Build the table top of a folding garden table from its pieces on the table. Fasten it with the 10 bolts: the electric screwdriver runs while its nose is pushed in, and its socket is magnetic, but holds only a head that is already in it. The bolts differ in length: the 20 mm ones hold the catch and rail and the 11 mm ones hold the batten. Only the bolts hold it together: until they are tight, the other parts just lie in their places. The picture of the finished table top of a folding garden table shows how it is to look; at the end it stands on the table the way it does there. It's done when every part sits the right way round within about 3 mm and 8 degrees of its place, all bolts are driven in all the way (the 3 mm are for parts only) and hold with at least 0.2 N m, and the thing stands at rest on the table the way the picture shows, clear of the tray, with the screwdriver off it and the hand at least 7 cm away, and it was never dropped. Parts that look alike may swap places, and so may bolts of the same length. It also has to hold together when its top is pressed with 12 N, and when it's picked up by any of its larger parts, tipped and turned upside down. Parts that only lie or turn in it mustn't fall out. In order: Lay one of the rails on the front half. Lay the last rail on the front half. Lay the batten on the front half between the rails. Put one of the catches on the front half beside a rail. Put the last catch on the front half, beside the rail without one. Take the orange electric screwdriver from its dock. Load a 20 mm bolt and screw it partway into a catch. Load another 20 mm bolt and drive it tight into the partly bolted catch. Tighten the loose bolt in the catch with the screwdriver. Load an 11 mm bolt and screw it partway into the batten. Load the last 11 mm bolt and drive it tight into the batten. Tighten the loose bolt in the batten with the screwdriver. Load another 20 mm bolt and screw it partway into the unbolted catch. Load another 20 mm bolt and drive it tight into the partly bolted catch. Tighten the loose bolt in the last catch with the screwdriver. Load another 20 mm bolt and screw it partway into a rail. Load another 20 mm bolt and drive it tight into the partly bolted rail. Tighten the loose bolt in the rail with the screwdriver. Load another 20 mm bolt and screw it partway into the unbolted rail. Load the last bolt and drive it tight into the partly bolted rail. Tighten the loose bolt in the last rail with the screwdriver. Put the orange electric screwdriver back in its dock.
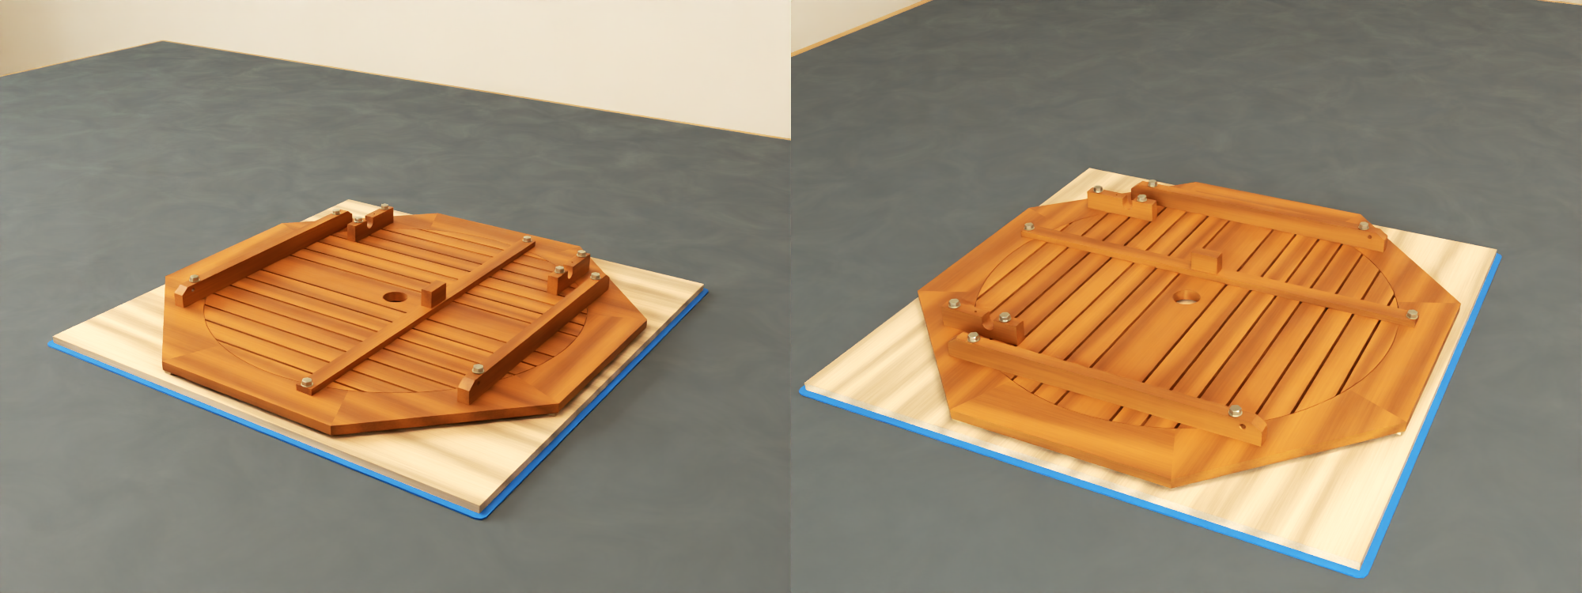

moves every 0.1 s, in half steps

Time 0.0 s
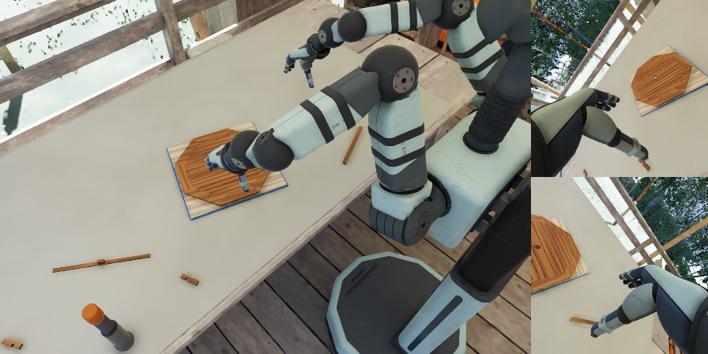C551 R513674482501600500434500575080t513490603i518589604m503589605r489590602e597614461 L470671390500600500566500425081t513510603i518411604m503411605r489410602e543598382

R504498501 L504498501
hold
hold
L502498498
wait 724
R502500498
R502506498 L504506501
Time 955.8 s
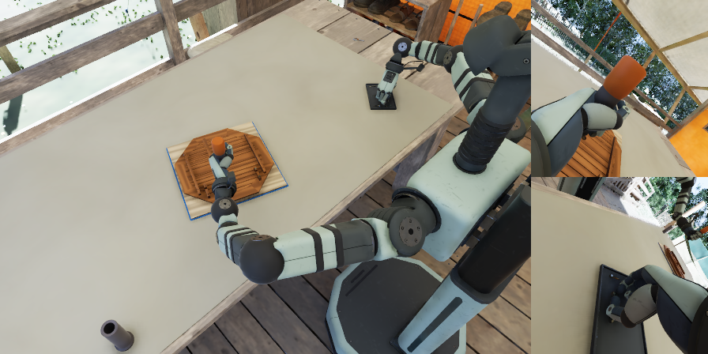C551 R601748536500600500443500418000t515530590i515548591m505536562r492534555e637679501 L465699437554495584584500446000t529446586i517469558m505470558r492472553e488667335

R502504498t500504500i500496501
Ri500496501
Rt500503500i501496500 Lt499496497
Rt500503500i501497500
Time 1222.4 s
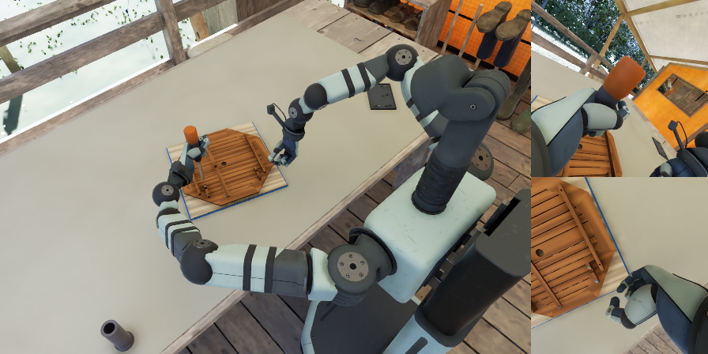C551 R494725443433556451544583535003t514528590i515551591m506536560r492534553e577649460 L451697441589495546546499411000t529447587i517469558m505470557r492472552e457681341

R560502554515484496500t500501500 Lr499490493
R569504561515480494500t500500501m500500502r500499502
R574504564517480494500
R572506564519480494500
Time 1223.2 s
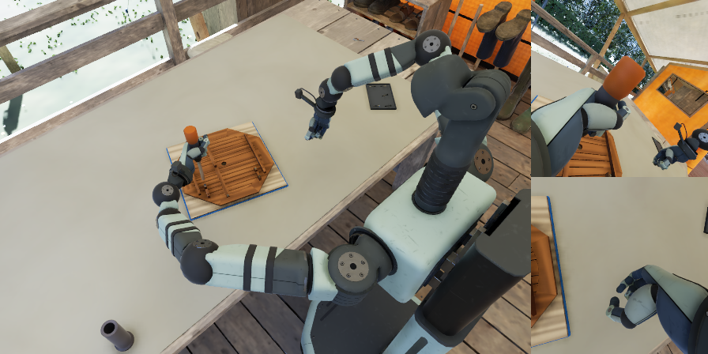C551 R522728469453573451537567565003t514528591i515551592m506536562r492533555e594642463 L451697441589495546546499411000t529447587i517469558m505470558r492472552e457681341

R572506564517480494500
R572506564517480492500
R571506562519480492500
R571504562519480494500
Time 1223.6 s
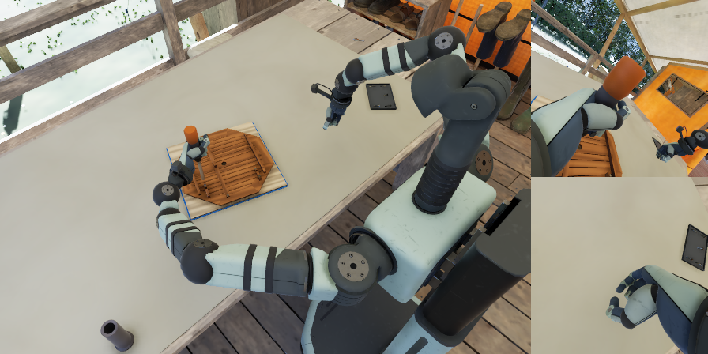C551 R539730485465583456528554579003t514528591i515551592m506536562r492533555e603640463 L451697441589495546546499411000t529447587i517469558m505470558r492472552e457681341

R569504559519480494500e535504507
R569504559519480492500
R569506561519480492500
R570506564519480494500
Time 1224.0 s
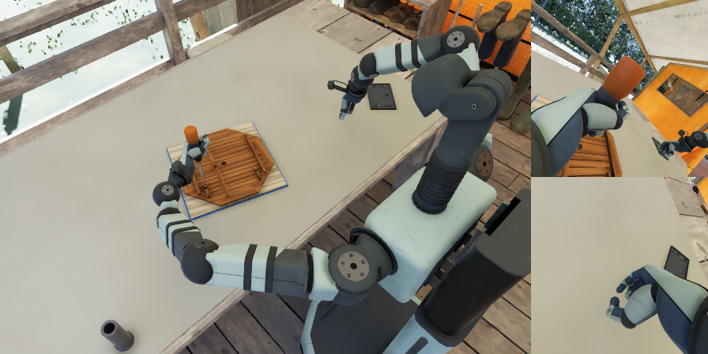C551 R554732499475590463517542589003t514528591i515551592m506536562r492533555e611640464 L451697441589496546546499411000t529447587i517469558m505470558r492472552e457681341

R572506564519480494500
R572504564519480492500 Lr500490492
R572506564519480492500
R572506564517480494500
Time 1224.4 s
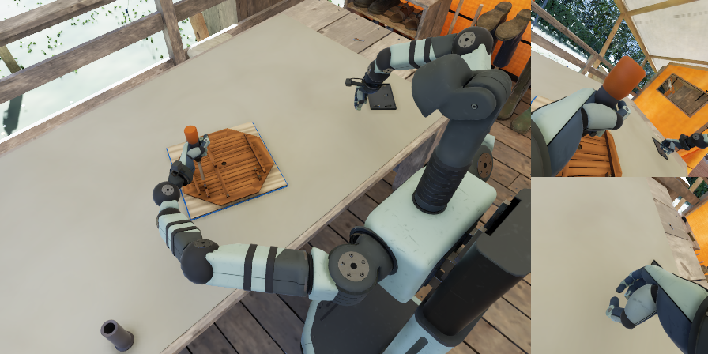C551 R570733513485595473505528596003t514528591i515551592m506536562r492533555e620642464 L451697441589496546546499411000t529447587i517469558m505470558r492472552e457681341

R575506562517480494500
R575506562519480492500
R573506560519480492500e538522505
R569504561519480494500
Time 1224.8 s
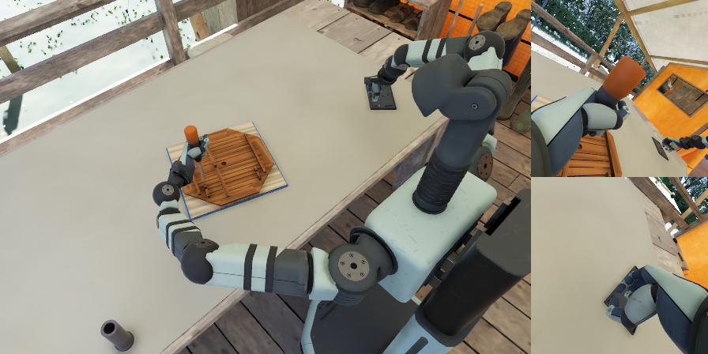C551 R584735526493598482493517598003t514528591i515551592m506536562r492533555e629645464 L451697441589496546546499411000t529447587i517469558m505470558r492472552e457681341

R568506563519480494500
R569506559519480494500
R568504555519480494500
R557510544515484494500 Lr499490493
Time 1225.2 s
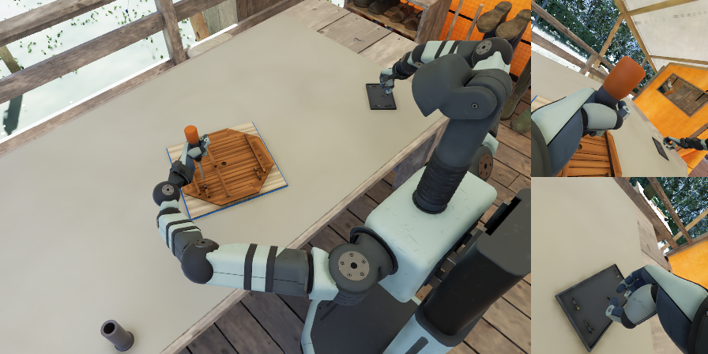C551 R600737541499600496477503597003t514528591i515551592m506536562r492533555e636650465 L451697441589496546546499411000t529447587i517469558m505470558r492472552e457681341

R539526529511490495500
R522534515506494499500
R509532505
R502518498
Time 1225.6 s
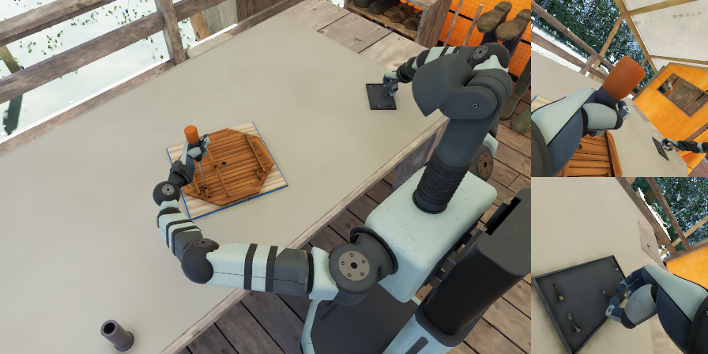C551 R604743544501600500473501596003t514528591i515551592m506536562r492533555e637655467 L451697441589496546546498411000t529447587i517469558m505470558r492472552e457681341

R499506496
hold
R500498498
hold
hold
hold
Li502493488
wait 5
Lr499491492
Li501492489
hold
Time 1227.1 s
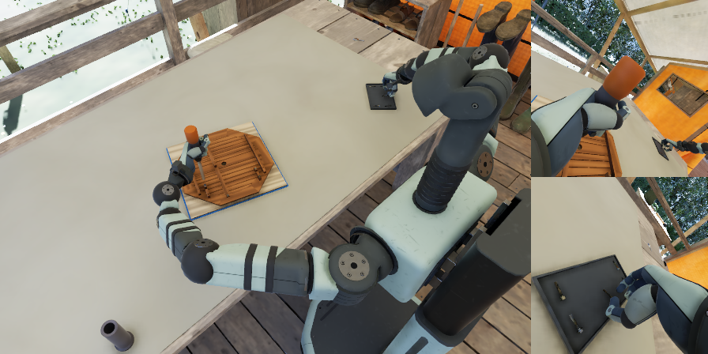C551 R604744544500600500473500596003t514528591i515551592m506536562r492533555e637656467 L451697441589496546546499411000t529447587i517469558m505470557r492472552e457681341

hold
hold
hold
hold
hold
Lm501491489
hold
Lr499490493
hold
hold
hold
hold
Lm500491490
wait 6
Lm500491489
R498500498
R494504497500502500500
R492508497
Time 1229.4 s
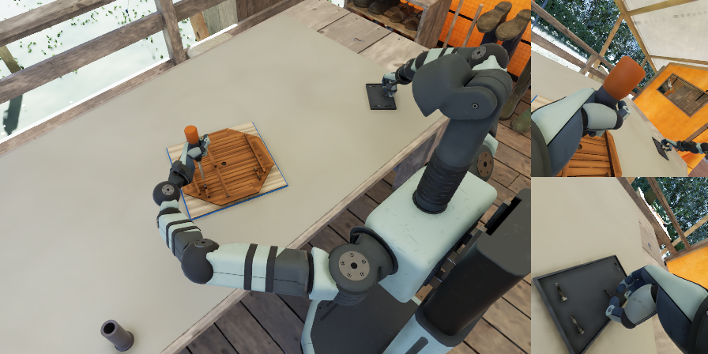C551 R604745544500600500474500596003t514528591i515551592m506536562r492533555e636656467 L451697441589496546546499411000t529447587i517469558m505470557r492472552e457681341

R493510495500502500500 Li501492489
R495510495
R499508496
R500506498
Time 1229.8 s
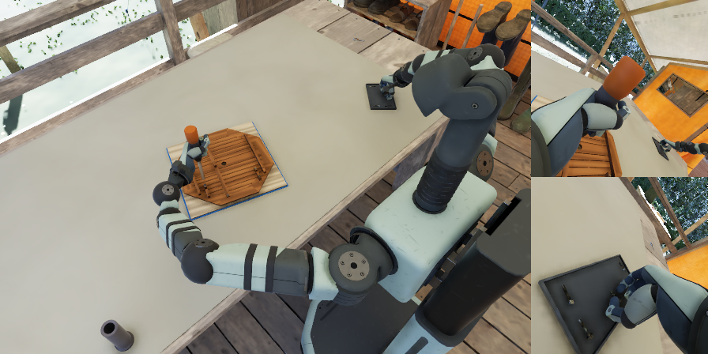C551 R602747544501600500475501597003t514528591i515551592m506536562r492533555e635657468 L451697441589496546546498411000t529447587i517469558m505470557r492472552e457681341

hold
hold
Lr500490492
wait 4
Lm499491490
Lr499490493
hold
Lm500491490
R502500498
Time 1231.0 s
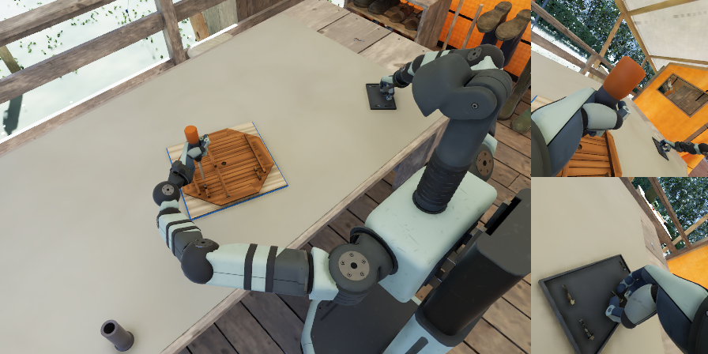C551 R602748544500600500475501597003t514528591i515551592m506536562r492533555e635657469 L451697441589496546546499411000t529447587i516469558m504470558r492472552e457681341

hold
R501500496
R501502496 Lm501491490
Rt500502500i500498500
Rt500505499i500495500
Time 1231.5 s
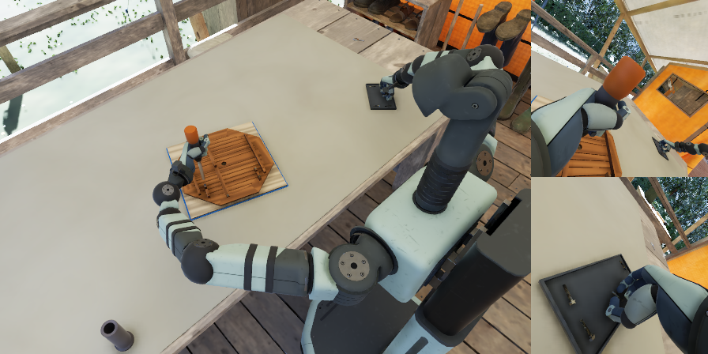C551 R602748544500600500475500597003t514528591i515551592m506536562r492533555e635658469 L451697441589496546546499411000t529447587i516469558m505470558r492472552e457681341

hold
Rt500504500i500495500
Rt500503500i500496500
Rt500503500i500496500
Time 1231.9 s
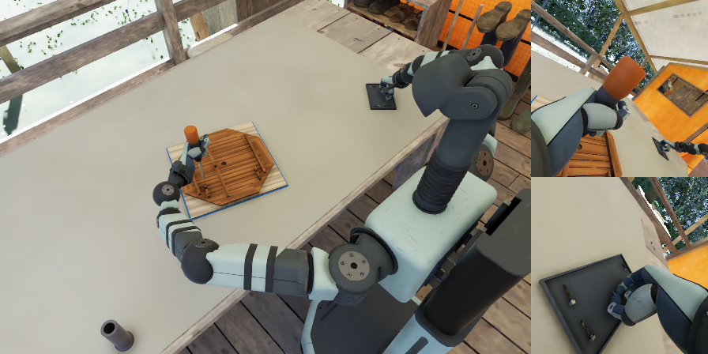C551 R602748544500600500475500597000t514533591i516545591m506536562r492533555e635658469 L451697441589496546546499411000t529447587i516469558m505470558r492472552e457681341

Rt500499499i500499500
Rt501502498i501498498m500501499r500501499 Lm500491489
Ri501497498m500500497r500500497
Rt501504499
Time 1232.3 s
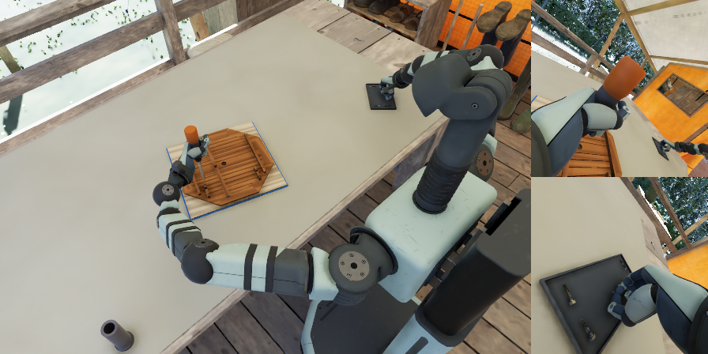C551 R602748544500600500475501597000t515533590i516544591m506537561r492534554e635658469 L451697441589496546546499411000t529447587i516469558m505470558r492472552e457681341

Rt500503499m500500497r500500498
Rm500500497r500500498
Rr500500498
Rm500500497r500500498
Rr500501498
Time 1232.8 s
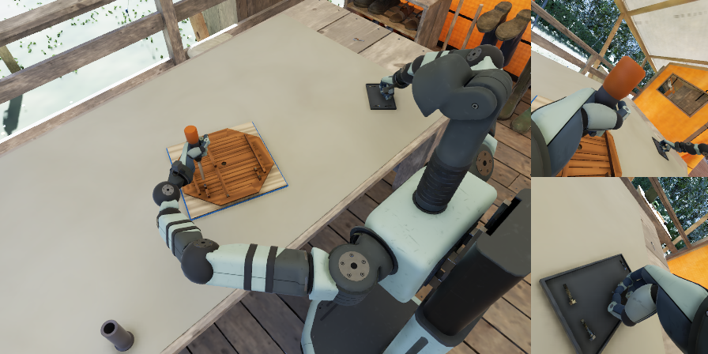C551 R602748544500600500475501597000t515533590i516544591m506536557r492534551e635658469 L451697441589496546546499411000t529447587i516469558m505470558r492472552e457681341

Rm500501498e461482505
Li502492489
Rr500501499
hold
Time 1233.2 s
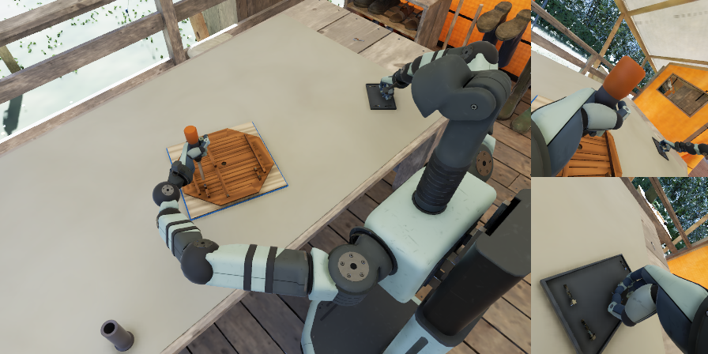C551 R602748544501600500475501597000t515533590i516544591m506537554r492535549e630655469 L451697441589496546546498411000t529447587i517469558m505470558r492472552e457681341

hold
Lr499491492
R502498498t500502500
R502494498i500498499m500500501
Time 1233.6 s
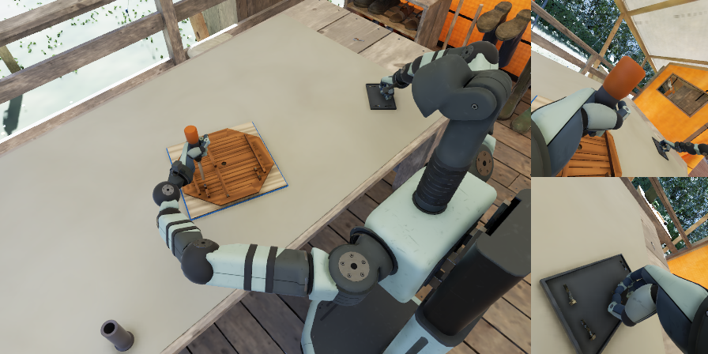C551 R602748544500600500475501597000t515533590i516544591m506537554r492535548e631655469 L451697441589496546546499411000t529447587i517469558m505470557r492472552e457681341

R502486498t501501500r500500501
R502476498m500500502
R502470498r500499502
R500472498t500500499i500499499m500499502r500499502
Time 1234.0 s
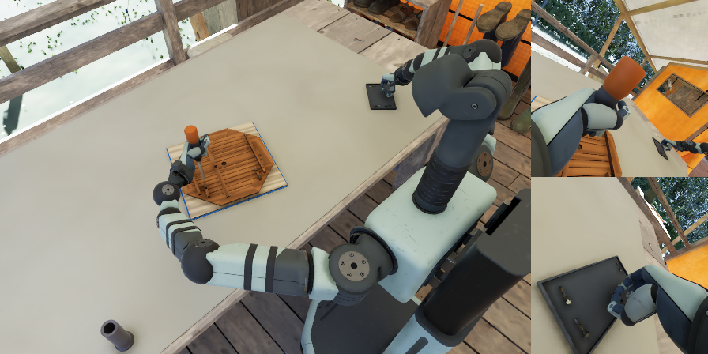C551 R603744544500600500475501597000t515533590i516544591m506537556r492535549e631653468 L451697441589496546546499411000t529447587i517469558m505470557r492472552e457681341

R498480498
R500490498i500499500m500500502r500500501
Rr500500501 Lr499490493
hold
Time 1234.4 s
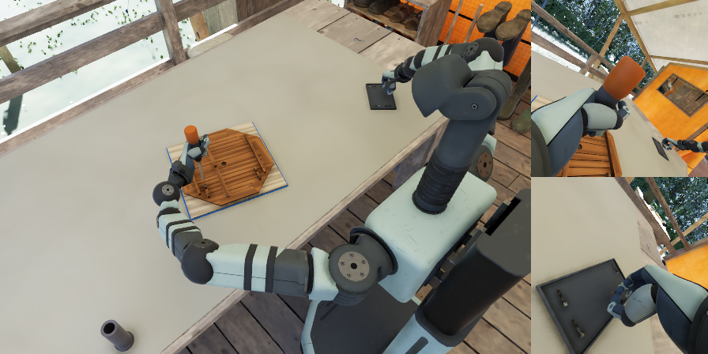C551 R602742544500600500475501597000t515532590i516544591m506537558r492535551e631651467 L451697441589496546546499411000t529447587i517469558m505470557r492472552e457681341

Li501492489
hold
hold
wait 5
Rt499501500i500499499
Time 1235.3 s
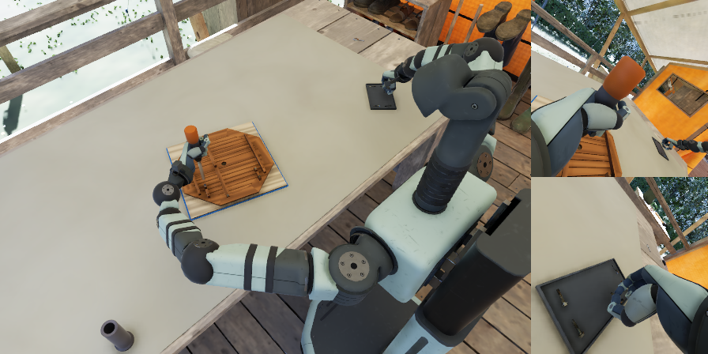C551 R602742544500600500475501597000t515532590i516544591m506537558r492534552e631651467 L451697441589496546546499411000t529447587i517469558m505470557r492472552e457681341

hold
Lr500490492
Rt500501500
hold
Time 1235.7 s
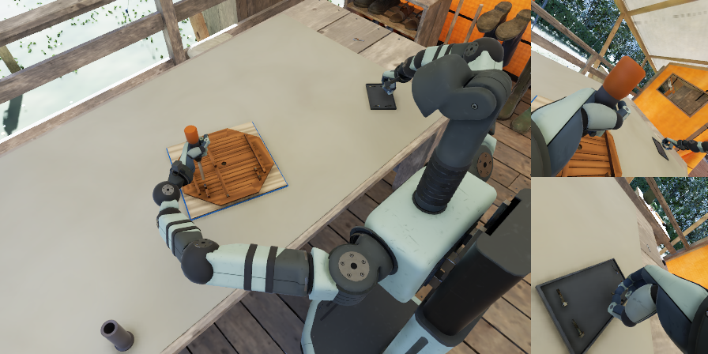C551 R602742544500600500475501597000t514532590i516544591m506537558r492534552e631651467 L451697441589496546546499411000t529447587i517469558m505470557r492472552e457681341

Lm500491490
hold
hold
Lr499490493
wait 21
Li501493488
hold
hold
hold
Lr499491492
hold
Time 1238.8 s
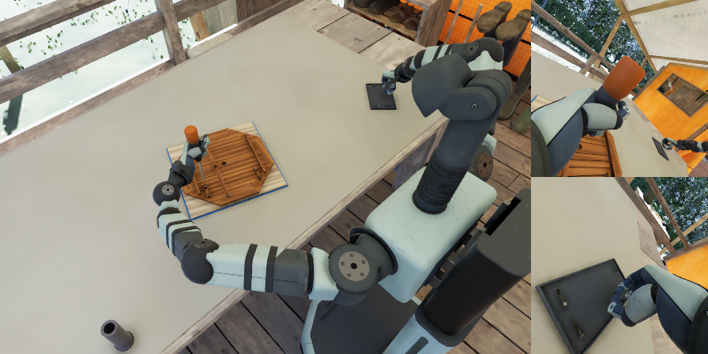C551 R602742544500600500475501597000t514533590i516544591m506537558r492534552e631651467 L451697441589496546546499411000t529447587i517469558m505470558r492472552e457681341

hold
hold
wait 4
R500490498 L502490498502500502500
R500480498 L504480499r499490493
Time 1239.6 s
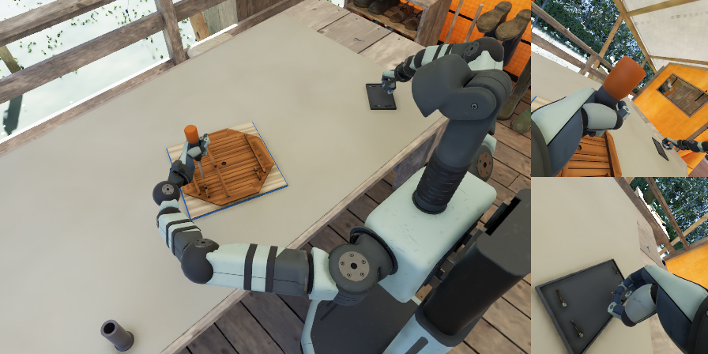C551 R602741544500600500475500597000t514533590i516544591m506537558r492534552e631651467 L451696441589496546546499411000t529447587i517469558m504470558r492472552e457681341

R493472493498506502500 L516472498506502501500i502492489
R482470486492512503500 L532472500514504502500m501491489
R470472482487514504500 L550470502522508503500
R466478480485518506500t501501500 L566468504528510504500
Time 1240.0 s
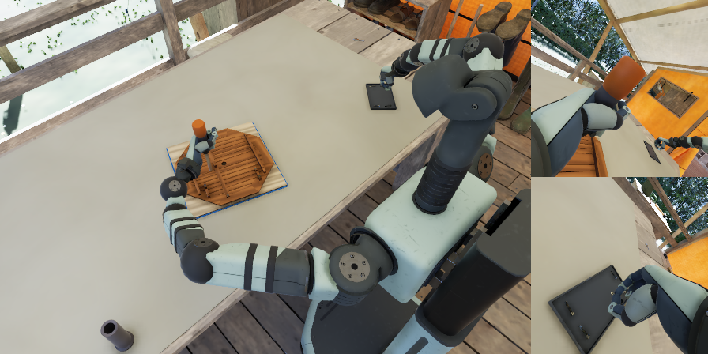C551 R599736541498600494481505598000t514533590i516544591m506537558r492534552e629647465 L457691441590492542543508410000t529447587i517469558m505470557r492472552e457680341

R465480477485520506500 L576466506532510504500
R465482477485518506500 L580464508534512504500
R465482477485518506500 L578462506534514504500i501492489
R467484478483520506500 L576464504534512504500m500491489
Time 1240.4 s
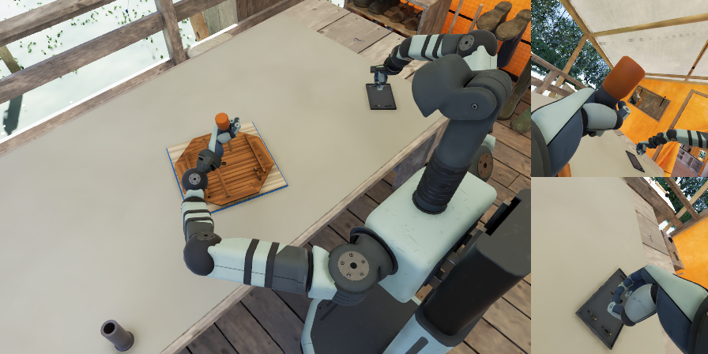C551 R591732537492598484495516599000t515532591i516544591m506537558r492534552e624644465 L474683443594485531534531411000t529447587i517469558m505470557r492472552e457682346

R467482478483520506500 L576464502536512505500
R467482476485518506500 L576464502536512505500
R465482475485518506500t500501499 L578462504534514504500
R465482475485518506500 L578462504534514502500
